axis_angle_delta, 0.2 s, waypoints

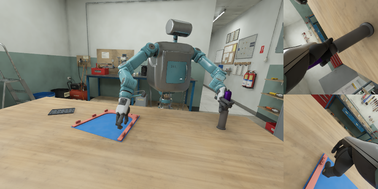R 552 -568 53, 2 -1 -100, 82 -57 2, 21, tips 17 22 107, 17 72 107, 7 43 74. L 666 24 146, 90 24 -36, -23 97 8, 0, tips 64 -96 79, 22 -50 91, 5 -42 80. Base. Camera 1102 -691 353, -91 35 -24, 35 94 4

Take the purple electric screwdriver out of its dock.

right position: 0.1 0.0 0.0; rotation: 0.02 1.00 -0.10 0.1; gripper: 2.1; thumb: 0.0 0.0 0.0; index: 0.0 0.0 0.0; middle: 0.0 0.0 0.0
left position: 0.2 0.2 -0.9; rotation: -0.03 0.76 0.65 0.4; gripper: 0.0; thumb: 0.0 0.1 0.1; index: 0.0 0.3 -0.4; middle: 0.0 0.1 -0.7
base: 0.0 0.0 0.0
